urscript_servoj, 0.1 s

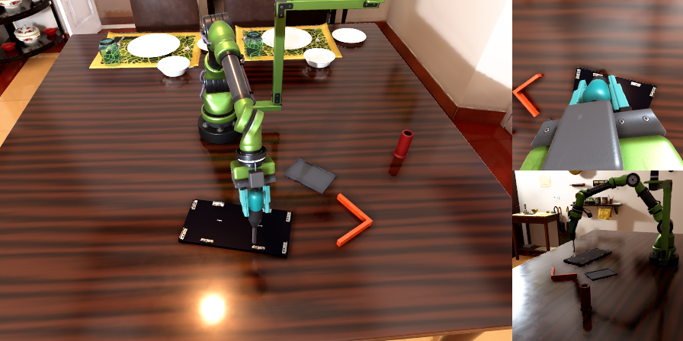R joints -6 31 5 79 -21 59 -12, 552 87 186, 34 4 -94, 15 -99 2, 40. Camera 1111 41 865, -71 6 -70, 9 100 0
servoj([-0.0981, 0.5373, 0.0958, 1.3778, -0.3625, 1.0272, -0.2127])
rq_move(148)

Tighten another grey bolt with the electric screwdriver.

servoj([-0.1770, 0.5740, 0.0552, 1.3295, -0.4506, 1.0815, -0.1642])
rq_move(175)
